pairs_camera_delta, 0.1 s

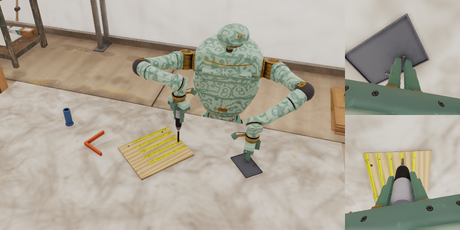R 32 17 1701, 0 79 62, 69 44 -57, 30. L 381 213 1704, 0 79 61, 35 -57 74, 8. Base. Camera 1240, 0 -79 -61

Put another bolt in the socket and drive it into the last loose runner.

R: position x=+0 y=+2 z=+1 grip=-10 | L: position x=+1 y=+6 z=+4 rotation rx=-0.1 ry=+0.0 rz=+0.0 grip=+1 | base forward=+0 left=+0 turn_left=+0.0
